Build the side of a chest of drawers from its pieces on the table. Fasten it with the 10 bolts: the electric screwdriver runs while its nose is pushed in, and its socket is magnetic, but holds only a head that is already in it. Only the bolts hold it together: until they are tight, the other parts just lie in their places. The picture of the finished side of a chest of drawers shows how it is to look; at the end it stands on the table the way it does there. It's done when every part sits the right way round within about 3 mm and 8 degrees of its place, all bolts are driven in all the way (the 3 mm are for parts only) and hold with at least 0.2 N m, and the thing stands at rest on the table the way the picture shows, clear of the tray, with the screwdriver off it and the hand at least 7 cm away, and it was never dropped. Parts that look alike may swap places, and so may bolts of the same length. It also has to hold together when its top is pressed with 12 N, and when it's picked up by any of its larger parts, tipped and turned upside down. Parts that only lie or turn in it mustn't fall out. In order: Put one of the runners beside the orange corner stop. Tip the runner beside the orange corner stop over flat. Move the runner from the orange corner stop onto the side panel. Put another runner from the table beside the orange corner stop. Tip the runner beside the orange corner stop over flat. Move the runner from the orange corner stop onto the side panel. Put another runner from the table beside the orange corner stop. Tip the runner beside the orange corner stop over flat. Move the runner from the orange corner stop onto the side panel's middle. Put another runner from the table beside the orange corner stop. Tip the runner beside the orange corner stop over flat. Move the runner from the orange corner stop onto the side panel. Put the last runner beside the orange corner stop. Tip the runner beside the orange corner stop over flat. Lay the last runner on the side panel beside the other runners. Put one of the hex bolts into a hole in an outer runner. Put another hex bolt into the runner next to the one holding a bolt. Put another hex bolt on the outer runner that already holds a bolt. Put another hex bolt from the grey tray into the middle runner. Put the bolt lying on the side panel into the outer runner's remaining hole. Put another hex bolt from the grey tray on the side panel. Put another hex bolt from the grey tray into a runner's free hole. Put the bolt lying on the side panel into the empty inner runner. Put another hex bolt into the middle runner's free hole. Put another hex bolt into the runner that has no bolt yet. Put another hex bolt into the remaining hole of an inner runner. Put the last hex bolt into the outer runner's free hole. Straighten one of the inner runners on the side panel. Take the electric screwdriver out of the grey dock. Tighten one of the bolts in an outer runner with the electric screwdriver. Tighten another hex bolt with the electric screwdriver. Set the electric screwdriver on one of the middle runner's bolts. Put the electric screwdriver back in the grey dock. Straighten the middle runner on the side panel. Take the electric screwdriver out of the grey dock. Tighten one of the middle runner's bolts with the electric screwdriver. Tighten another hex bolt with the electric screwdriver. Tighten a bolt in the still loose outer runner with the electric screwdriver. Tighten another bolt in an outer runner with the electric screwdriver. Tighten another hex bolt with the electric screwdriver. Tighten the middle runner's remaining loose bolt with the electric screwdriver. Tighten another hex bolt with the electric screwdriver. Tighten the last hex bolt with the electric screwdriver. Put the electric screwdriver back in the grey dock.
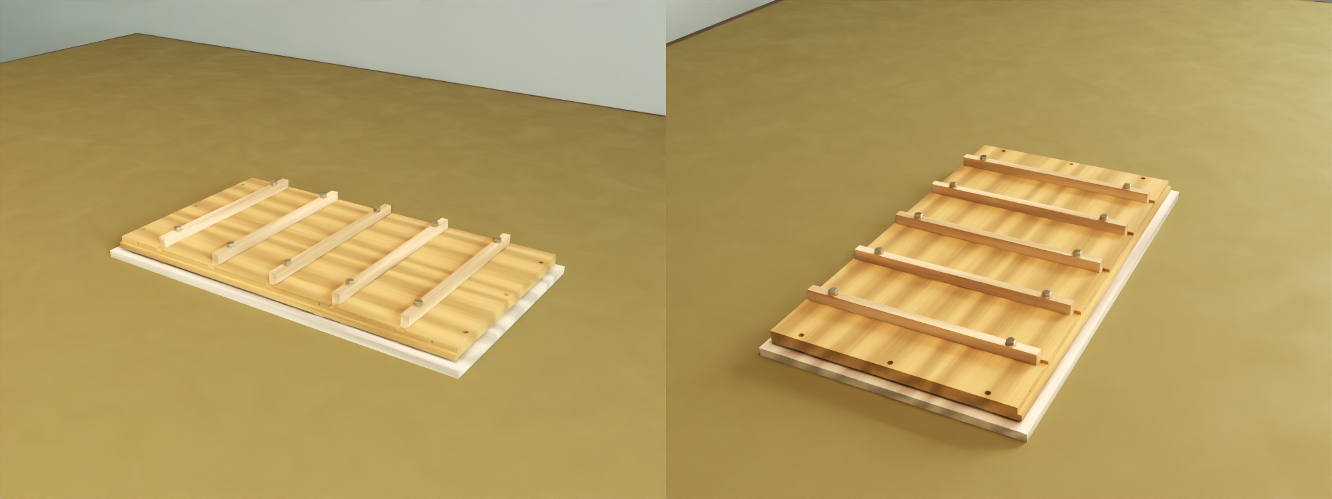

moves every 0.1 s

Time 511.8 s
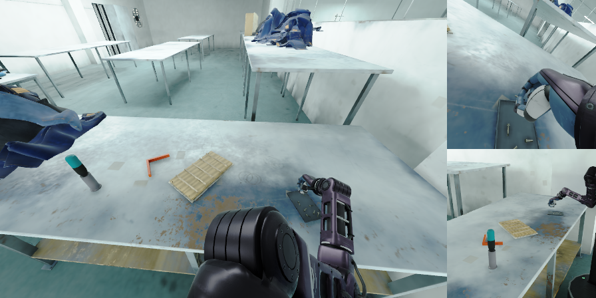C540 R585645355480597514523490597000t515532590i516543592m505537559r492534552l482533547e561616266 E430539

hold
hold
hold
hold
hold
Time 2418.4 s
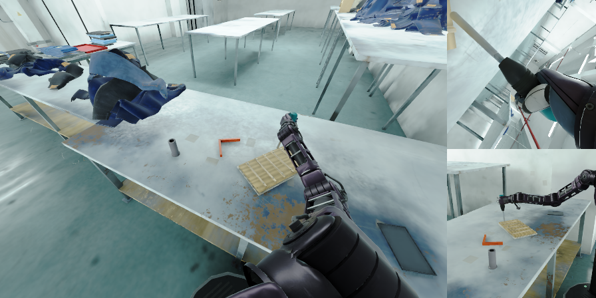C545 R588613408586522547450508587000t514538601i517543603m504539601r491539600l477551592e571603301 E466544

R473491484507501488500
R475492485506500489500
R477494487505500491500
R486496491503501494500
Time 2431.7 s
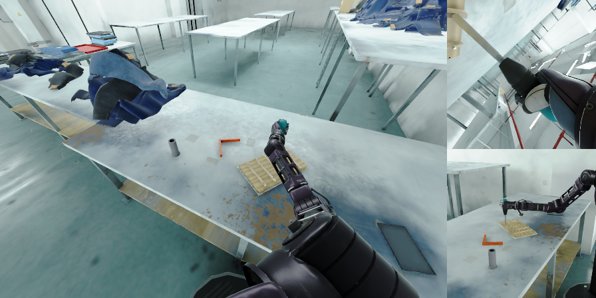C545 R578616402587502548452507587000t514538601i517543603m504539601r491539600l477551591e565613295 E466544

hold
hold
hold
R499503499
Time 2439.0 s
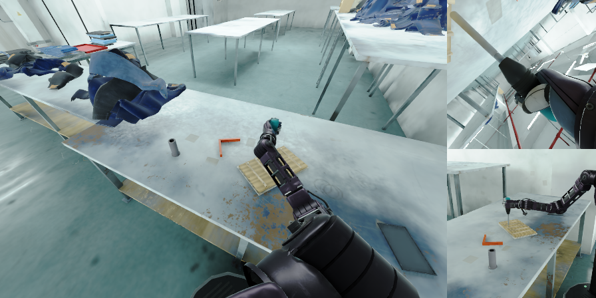C545 R565609395587501549451508587000t514538601i517544603m504539601r491539600l477551592e565615292 E466544

hold
hold
hold
hold
hold
hold
Ri499480488
hold
hold
hold
hold
hold
hold
hold
hold
Rt504520490
hold
hold
hold
Rt505520490
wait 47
R499501499
R499504499500501501500
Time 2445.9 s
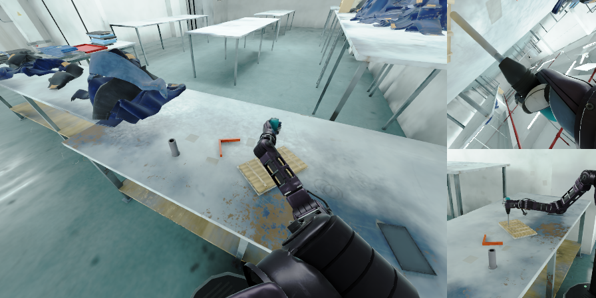C545 R565610395587501549452508587000t514538601i518543603m504539601r491539600l477551592e564615292 E466544

R499505499
R499504499
hold
hold
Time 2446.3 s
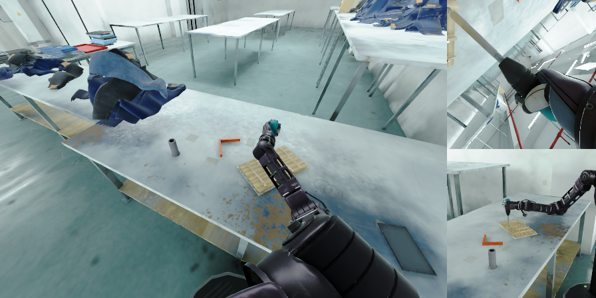C545 R565612395588501548452508588000t514538601i518543603m504539601r491539600l477551592e563616292 E466544

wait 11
R499500498
R499502498
R499503499
R499503499
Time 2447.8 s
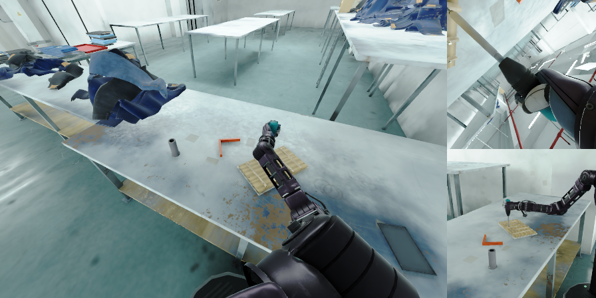C545 R565613395588501548452508588000t514538601i518543603m504539601r491539600l477551592e563616292 E466544

R499503499
R499504499
R500504499
hold
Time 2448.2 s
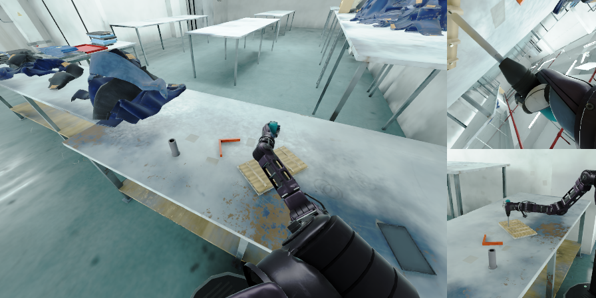C545 R565614395588501548452507588000t514538601i518543603m504539601r491539600l477551592e563617292 E466544

R499503499t506520490
hold
R499503499
hold
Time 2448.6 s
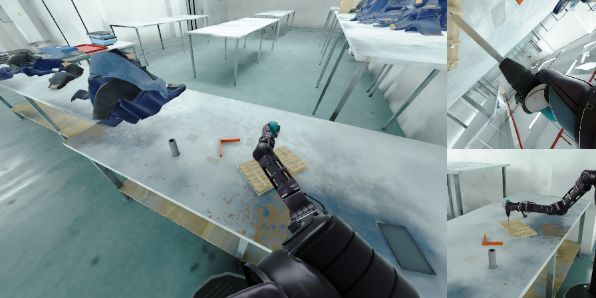C545 R565614395588502548452507587000t514538601i518543603m504539601r491539600l477551592e563617292 E466544

Rt506521489
hold
hold
R499503499
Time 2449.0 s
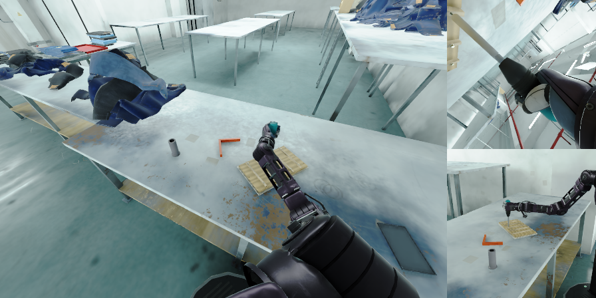C545 R565614395588502548452507587000t514538601i518543603m504539601r491539600l477551592e563617292 E466544

hold
hold
hold
R499503499
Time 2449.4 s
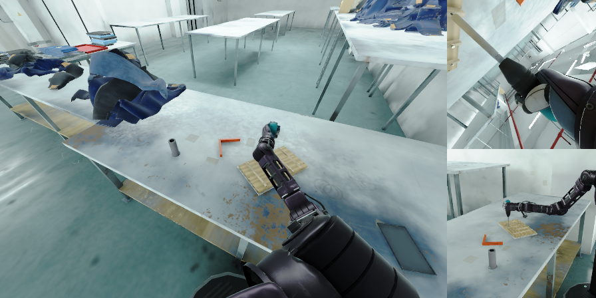C545 R565615395588502548452507587000t514538601i518543603m504539601r491539600l477551592e562617292 E466544

hold
hold
hold
R499503499
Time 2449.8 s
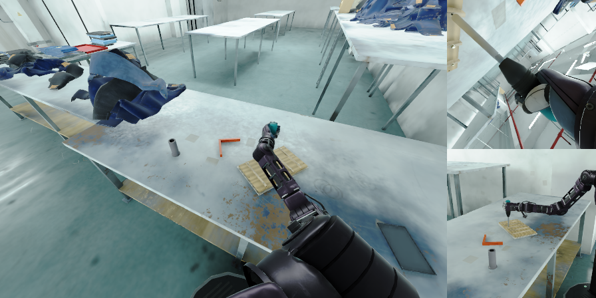C545 R565615395588502548452507587000t514538601i518543603m504539601r491539600l477551592e562617292 E466544

hold
hold
R499503500
hold
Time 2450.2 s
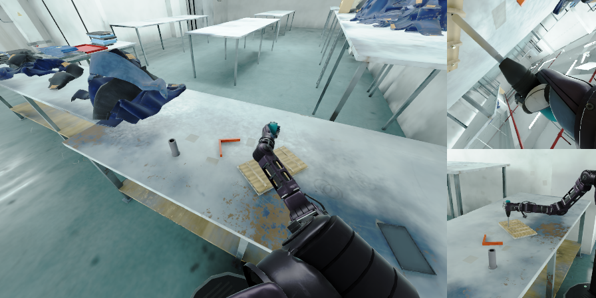C545 R565615395588502548452507587000t514538601i518543603m504539601r491539600l477551592e562617292 E466544

R499503499
Rl501499500
hold
hold
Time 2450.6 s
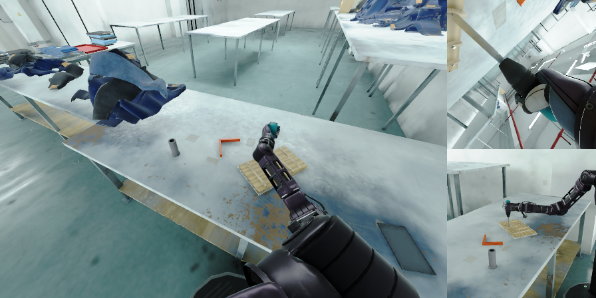C545 R565615395588502548452507587000t514538601i518543603m504539601r491539600l477551592e562617292 E466544

R499503499
hold
hold
R499503499
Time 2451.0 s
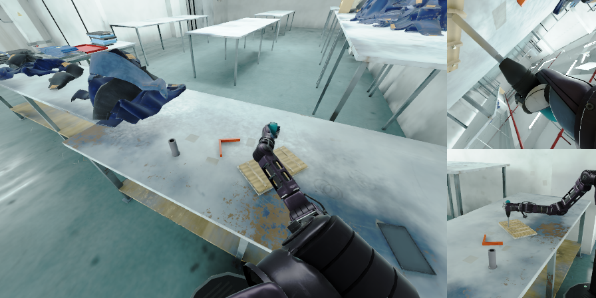C545 R565615395588502548452507587000t514538601i518543603m504539601r491539600l477551592e562617292 E466544

hold
hold
R499503500
hold
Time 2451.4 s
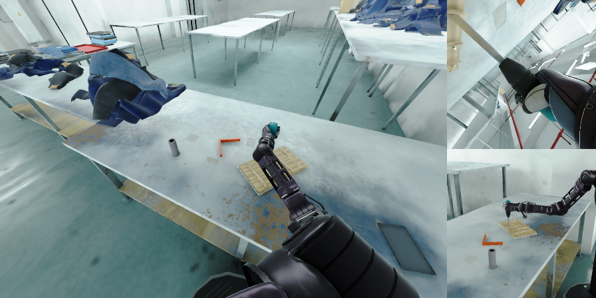C545 R565615395588502548452507587000t514538601i518543603m504539601r491539600l477551592e562617292 E466544

R499503499
R499503499
Rl500499500
Ri499480489
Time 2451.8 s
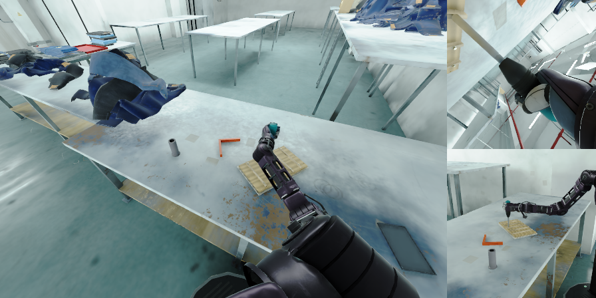C545 R565616395588502548452507587000t514538601i518543603m504539601r491539600l477551592e562617292 E466544

R499503499
hold
hold
Rt506520490
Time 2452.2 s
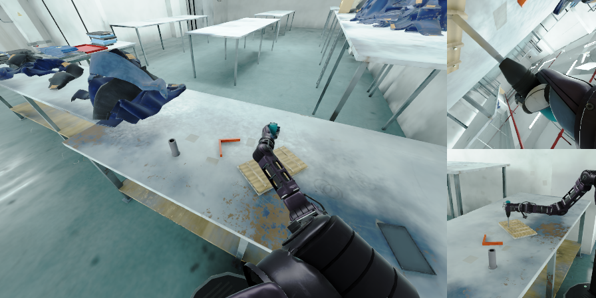C545 R565616395588502548452507587000t514538601i517544604m504539601r491539600l477551592e562617292 E466544

hold
R499503499
hold
hold
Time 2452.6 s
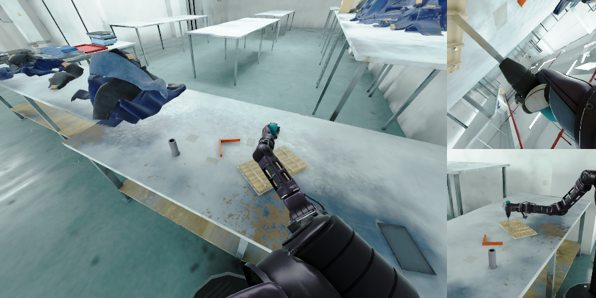C545 R565616395588502548452507587000t514538601i517544604m504539601r491539600l477551592e562617292 E466544

hold
hold
hold
R499503500
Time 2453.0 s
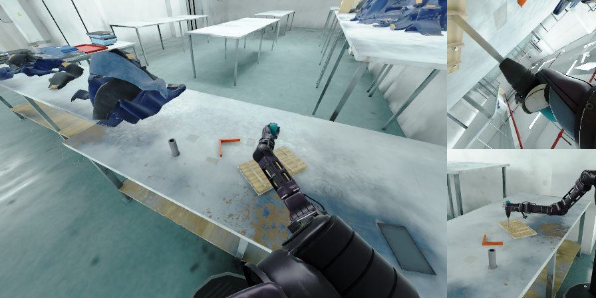C545 R565616395588502548452507587000t514538601i517544604m504539601r491539600l477551592e562617292 E466544

hold
hold
hold
hold
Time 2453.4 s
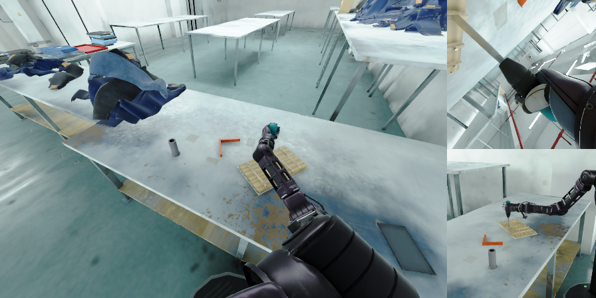C545 R565616395588502548452507587000t514538601i517544604m504539601r491539600l477551592e562617292 E466544

R499501499t505520490
R499499499499500500500
R502499501498500502500
R505501502497500505500
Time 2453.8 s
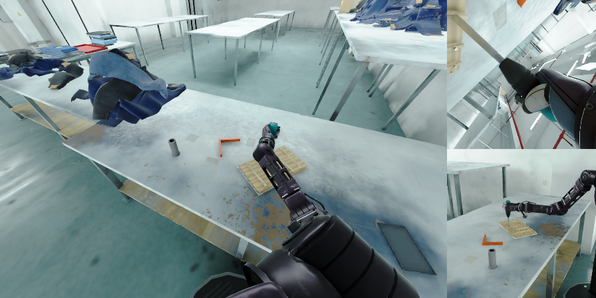C545 R565616395588504548452508587000t514538601i517544604m504539601r491539600l477551592e563617292 E466544

R508503504496500507500
R509503505496500508500l501499500
R509503506495500509500
R509504506495500509500
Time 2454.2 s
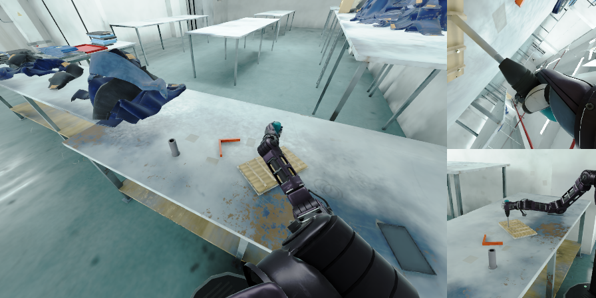C545 R569617397587515548451508587000t514538601i517544604m504539601r491539600l477551592e565614294 E466544

R510504506495500509500
R510505505495500509500
R510505505495500509500
R509506505495500509500
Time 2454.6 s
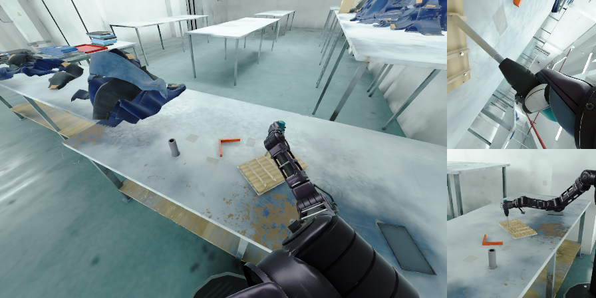C545 R574620400583531545450508586000t514538601i517544604m504539601r491539600l477551592e567611296 E466544

R509506505495500509500
R508504504496500507500
R504500501498500505500
R501496499
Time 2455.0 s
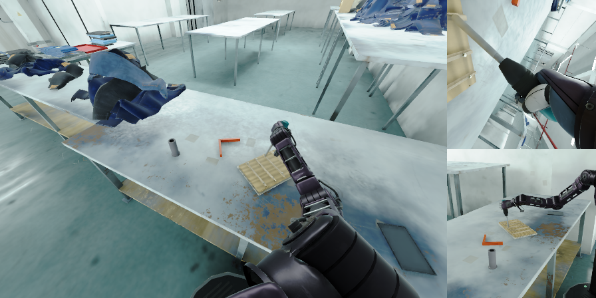C545 R577622401580542543449508586000t514538601i517544604m504539601r491539600l477551592e569608298 E466544

hold
R499495499
Rt504520490
hold
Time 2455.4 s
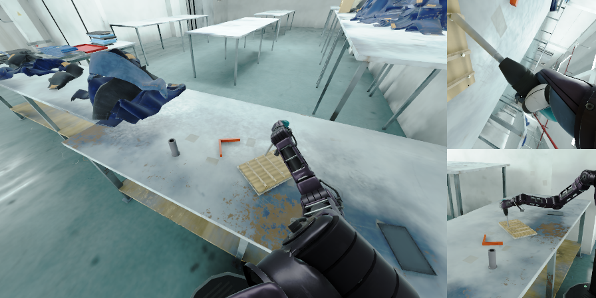C545 R577621401580542543449507586000t515538601i517544604m504539601r491539600l477551592e569608298 E466544

hold
Rl500499500
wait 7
R499497499
R499493499
R496488497500500499500l500498499
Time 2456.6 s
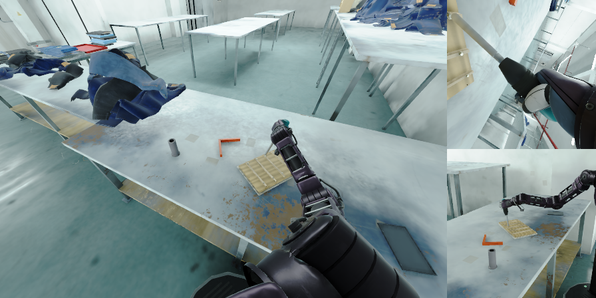C545 R577620401580542543449507586000t514538601i517544604m504539601r491539600l477551592e570607298 E466544

R490487494502500497500
R483488490503500494500i499479488
R476490486505500491500l499500500
R473490484506500489500
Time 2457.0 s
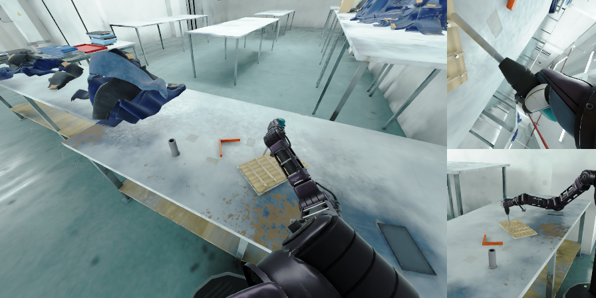C545 R571616398583533545450508586000t514538601i518544604m504539601r491539600l477550591e568610296 E466544

R473491484506500488500
R473491485506500488500i498480488l501500500
R472491485506500488500
R472491485506500489500
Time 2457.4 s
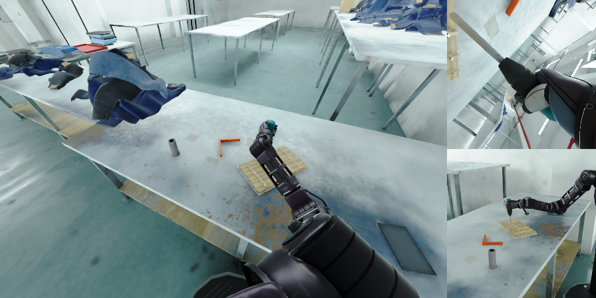C545 R560612392587514548451509587000t514538601i518543603m504539601r491539600l477551591e564615293 E466544

R476492487505500490500
R482495491504500493500
R491497495l499500500
R497498498
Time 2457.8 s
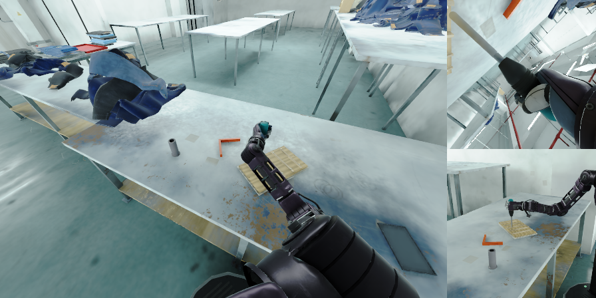C545 R553609388588502548452509587000t514538601i518543603m504539601r491539600l477552591e560618291 E466544

R499498499500500500500
Ri498481489l500499500
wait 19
Ri498480488
hold
hold
hold
hold
Rt505520490l501499500
hold
hold
hold
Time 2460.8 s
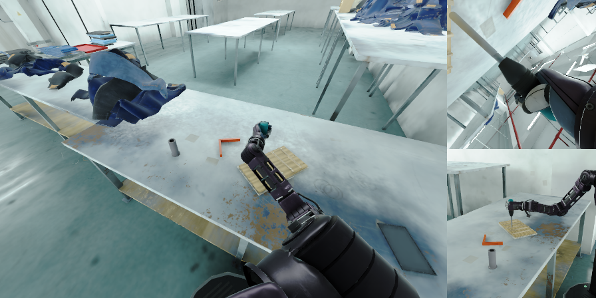C545 R552609388588502548452509587000t514538601i518543603m504539601r491539600l478552592e560618291 E466544

hold
hold
Rl499500500
hold
Rl500499500
Ri498481489
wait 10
Rt506520490
hold
hold
Rt505520490
hold
hold
hold
Rl499499500
hold
Rl500499500
hold
hold
hold
hold
hold
hold
hold
hold
hold
R500500499
R500503499
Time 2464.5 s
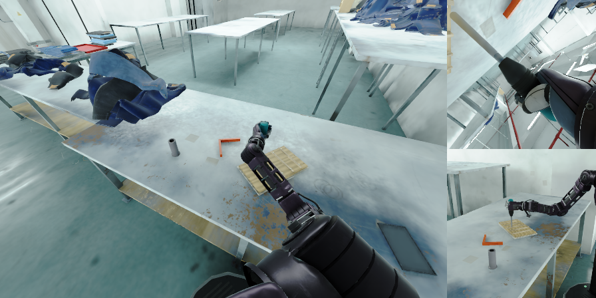C545 R552609388588502548452509587000t514538601i518544603m504539601r491539600l477552592e560618291 E466544

R500505499501500501500
R500505499
R500503499
hold
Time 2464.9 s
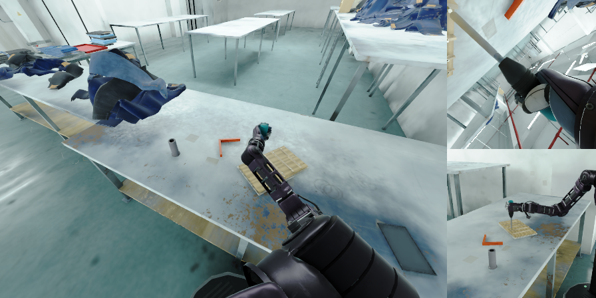C545 R553612388588502548452508587000t514538601i518544603m504539601r491539600l477552592e560618291 E466544

R499499498
hold
hold
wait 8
R499499499
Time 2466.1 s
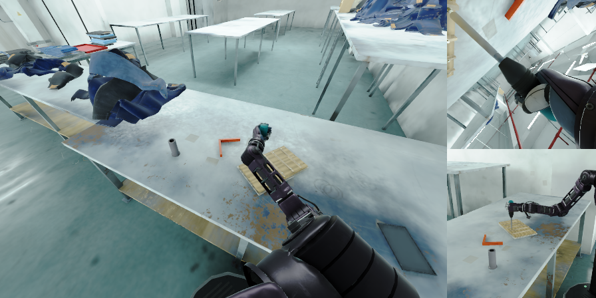C545 R553612388588502548452508587000t514538601i518544603m504539601r491539600l477552592e560619290 E466544

R499501499
R499502499
R500503499
R500503499
